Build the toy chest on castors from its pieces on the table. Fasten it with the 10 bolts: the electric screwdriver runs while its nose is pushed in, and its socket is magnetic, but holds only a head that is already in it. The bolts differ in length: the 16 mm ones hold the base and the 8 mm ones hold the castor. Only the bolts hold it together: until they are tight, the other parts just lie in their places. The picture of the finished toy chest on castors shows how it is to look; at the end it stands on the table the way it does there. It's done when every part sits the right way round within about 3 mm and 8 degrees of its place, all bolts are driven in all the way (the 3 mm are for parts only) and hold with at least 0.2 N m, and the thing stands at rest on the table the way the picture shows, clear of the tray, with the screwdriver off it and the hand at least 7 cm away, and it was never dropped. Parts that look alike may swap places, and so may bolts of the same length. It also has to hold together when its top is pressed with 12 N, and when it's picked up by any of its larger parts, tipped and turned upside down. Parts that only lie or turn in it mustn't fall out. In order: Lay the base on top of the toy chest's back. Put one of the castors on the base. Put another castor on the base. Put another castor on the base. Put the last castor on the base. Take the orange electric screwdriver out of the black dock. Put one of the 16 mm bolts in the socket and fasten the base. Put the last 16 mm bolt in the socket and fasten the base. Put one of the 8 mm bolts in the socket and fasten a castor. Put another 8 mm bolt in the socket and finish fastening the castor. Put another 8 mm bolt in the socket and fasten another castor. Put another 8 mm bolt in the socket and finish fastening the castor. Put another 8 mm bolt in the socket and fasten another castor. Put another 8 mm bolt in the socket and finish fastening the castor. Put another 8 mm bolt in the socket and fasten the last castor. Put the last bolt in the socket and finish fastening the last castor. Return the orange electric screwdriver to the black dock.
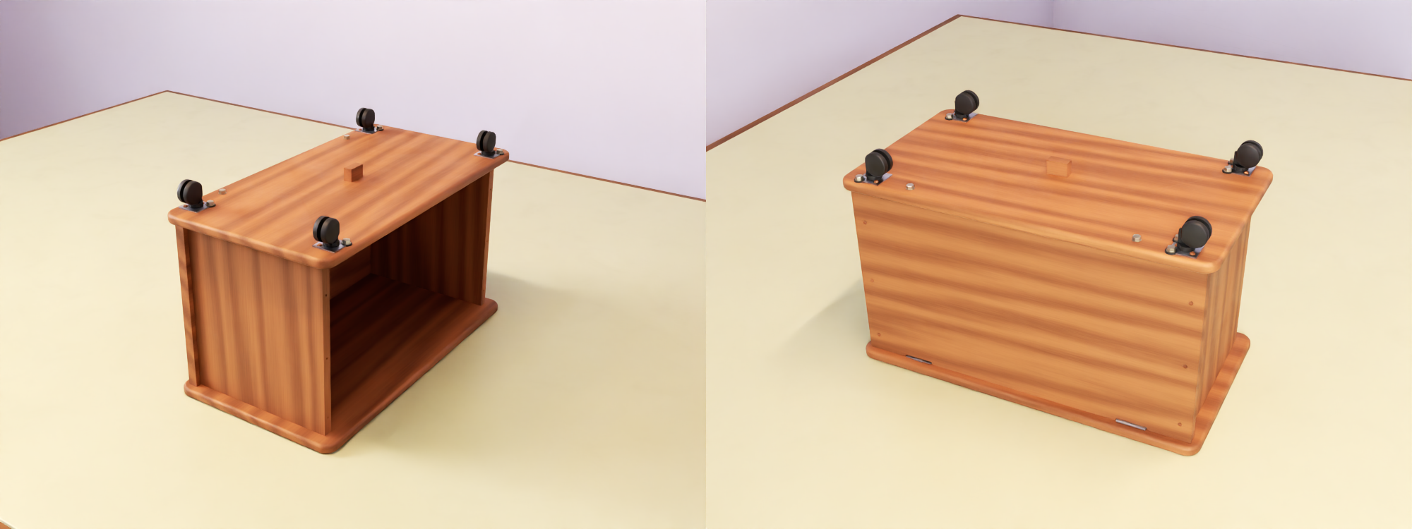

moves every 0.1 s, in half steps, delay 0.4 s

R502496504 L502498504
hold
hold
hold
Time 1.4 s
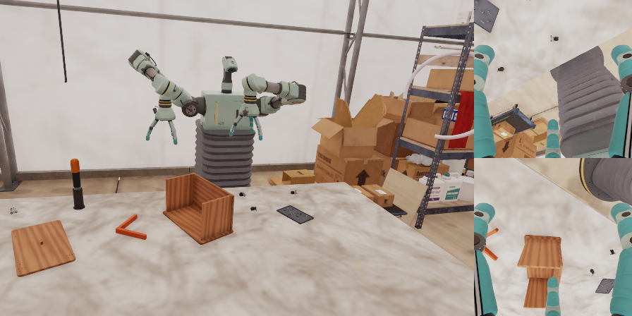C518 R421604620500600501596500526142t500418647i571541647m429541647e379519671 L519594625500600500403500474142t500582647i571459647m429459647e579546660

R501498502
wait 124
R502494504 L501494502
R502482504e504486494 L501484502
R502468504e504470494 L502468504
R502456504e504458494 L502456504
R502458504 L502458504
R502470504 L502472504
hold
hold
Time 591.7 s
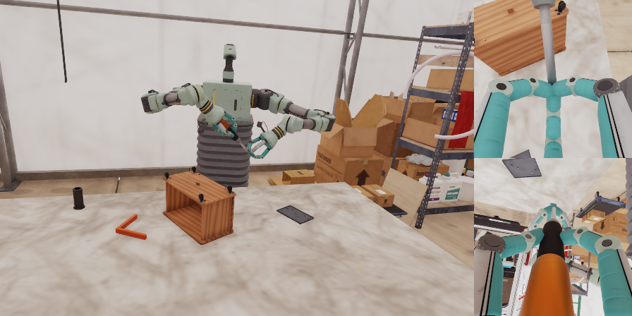C518 R500587597568570523491477597022t500479644i516509644m485509643e406563626 L522613605424558472446466577000t500506632i505496632m494497632e621580667

L515516509
hold
hold
Lt500500499
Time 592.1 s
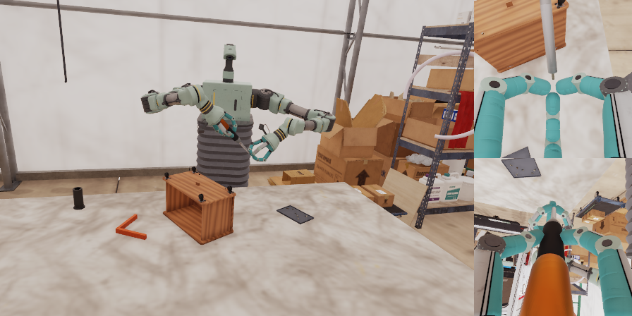C518 R500587597568570523491477597022t500479644i516509644m485509643e406563626 L525616606424558472446466577009t500513632i511494632m490494632e622581669

hold
hold
Le494516496
hold
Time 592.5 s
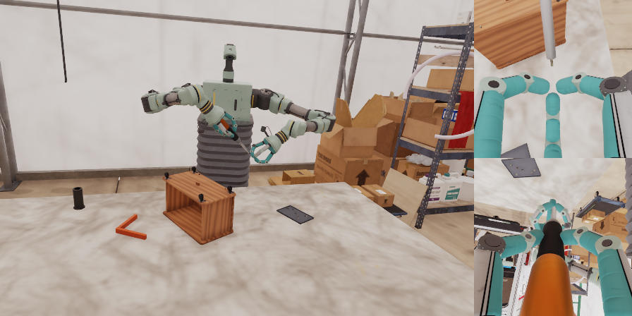C518 R500587597568570523491477597022t500479644i516509644m485509643e406563626 L527619607424558472446466577010t500513633i511493633m489493633e623582671

hold
hold
hold
hold
hold
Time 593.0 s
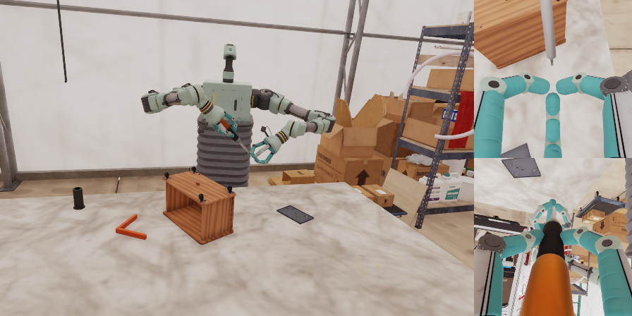C518 R500587597568570523491477597022t500479644i516509644m485509643e406563626 L527619607424559472446466577010t500513632i511493633m489493633e623583671

hold
hold
hold
hold
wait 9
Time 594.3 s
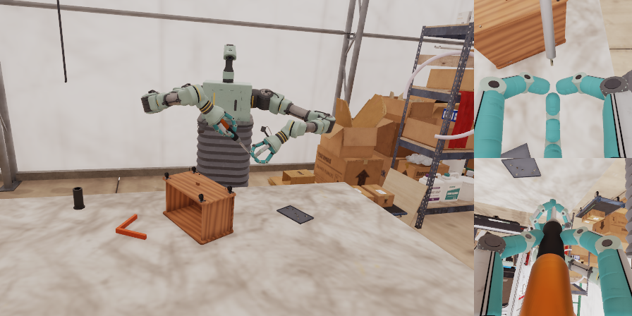C518 R500587597568570523491477597022t500479644i516509644m485509643e406563626 L527619607424559473446466577010t500513632i511493633m489493633e623583672

hold
hold
hold
hold
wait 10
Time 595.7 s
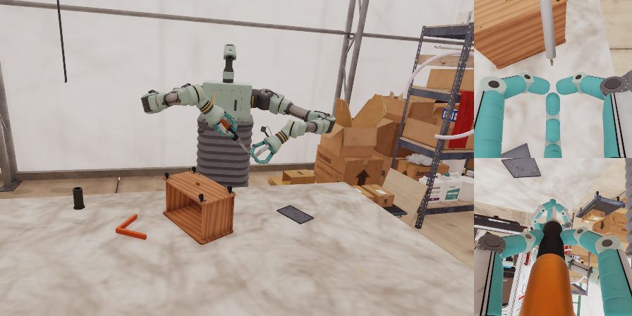C518 R500587597568570523491477597022t500479644i516509644m485509643e406563626 L527619607424559472446466577010t500513632i511493633m489493633e623583672

hold
hold
hold
hold
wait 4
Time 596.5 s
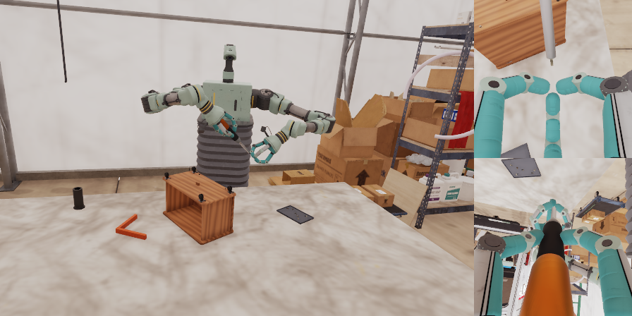C518 R500587597568570523491477597022t500479644i516509644m485509643e406563626 L527619607424559473446466577010t500513632i511493633m489493633e623583672

hold
hold
Rm531483474
Ri469481474
hold
Ri468481474
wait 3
